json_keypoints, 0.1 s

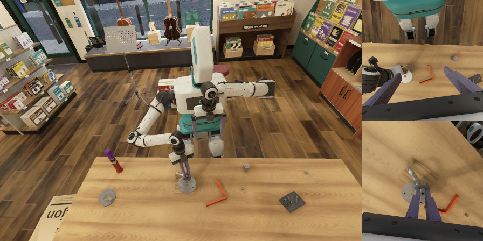R 447 -158 117, 29 10 -95, -34 94 0, 15. L 373 -14 373, 0 0 -100, 0 100 0, 128. Base. Camera 982 -147 1038, -74 0 -67, 9 99 -10
{"right": {"points": [411.6, -170.8, 230.6, 452.7, -174.7, 116.6, 440.8, -141.8, 116.6]}, "left": {"points": [373.4, -14.0, 493.2, 373.0, 59.8, 373.1, 373.5, -88.2, 373.3]}, "base": [0.0, 0.0, 0.000]}

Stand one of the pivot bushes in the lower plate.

{"right": {"points": [412.7, -170.7, 228.6, 451.2, -167.7, 114.6, 444.2, -148.5, 114.6]}}
